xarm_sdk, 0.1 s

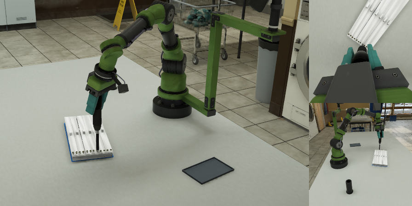R 447 219 950, 16 -27 -95, -86 -50 0, 37. Camera 950 1445 1538, -47 -79 -40, -87 50 3
arm.set_servo_cartesian([447.0, 218.8, 950.2, -179.9, -18.2, -59.8])
arm.set_gripper_position(331)

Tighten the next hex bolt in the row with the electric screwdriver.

arm.set_servo_cartesian([447.1, 218.9, 946.2, -180.1, -18.3, -59.7])
arm.set_gripper_position(0)
